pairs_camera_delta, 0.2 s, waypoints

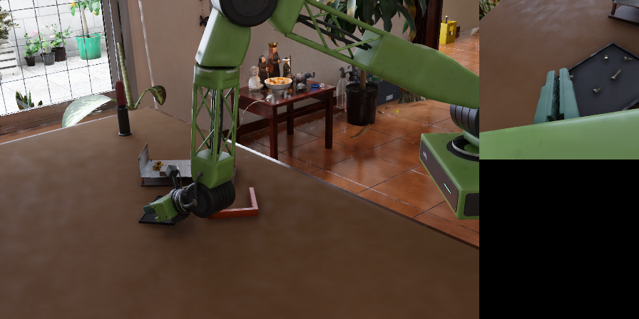R -244 130 1506, -73 19 66, 58 -34 74, 5. Base. Camera 725, -4 -92 -39

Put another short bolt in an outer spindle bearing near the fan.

position x=+10 y=-33 z=+4 rotation rx=-3.0 ry=+3.6 rz=-3.1 grip=-5
